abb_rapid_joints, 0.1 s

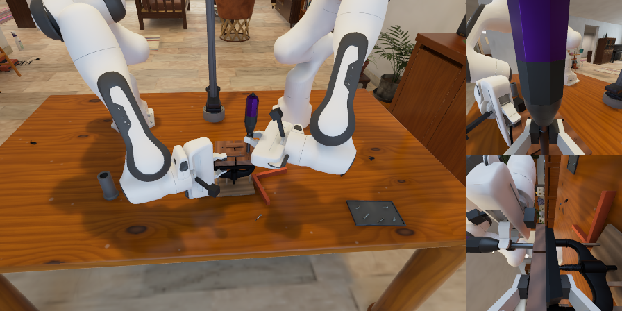R joints 2 42 20 115 81 80 -64, 494 21 133, -36 93 0, 0 0 -100, 34. L joints -19 28 27 127 66 90 28, 465 105 207, -44 -90 2, -90 43 -3, 10. Camera 1118 3 669, -78 6 -63, 7 100 1
T_ROB_R: MoveAbsJ [1.9,41.7,19.9,115.3,80.7,79.6,-64.0], vmax, fine, tool0;
T_ROB_R: g_MoveTo 33.6;
T_ROB_L: MoveAbsJ [-19.2,28.4,26.7,127.0,66.2,90.5,27.7], vmax, fine, tool0;
T_ROB_L: g_MoveTo 10.5;

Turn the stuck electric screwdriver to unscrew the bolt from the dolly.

T_ROB_R: MoveAbsJ [1.9,41.7,19.8,115.3,80.7,79.6,-64.2], vmax, fine, tool0;
T_ROB_R: g_MoveTo 0.0;
T_ROB_L: MoveAbsJ [-20.9,24.0,27.4,134.2,76.1,86.0,22.9], vmax, fine, tool0;
T_ROB_L: g_MoveTo 0.0;
